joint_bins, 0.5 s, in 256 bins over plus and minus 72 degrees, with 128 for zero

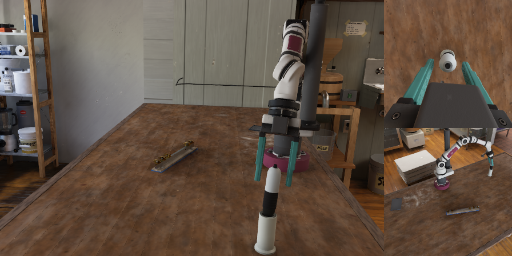R joints -78 44 71 -17 53 -11, 131 561 168, 11 32 -94, 97 -23 3, 56. Camera 251 1308 470, 8 -96 -25, -100 -9 2

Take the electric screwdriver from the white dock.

128 138 123 129 123 130 177
